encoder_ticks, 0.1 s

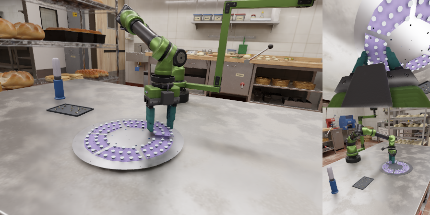R joints 30 60 68 99 -84 79 -13, 430 113 32, 0 0 -100, 74 -67 0, 56. Camera 933 319 263, -88 -36 -30, -39 92 5
2391,2736,2826,3172,1087,2949,1898,56

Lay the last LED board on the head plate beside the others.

2390,2737,2825,3171,1087,2948,1899,54
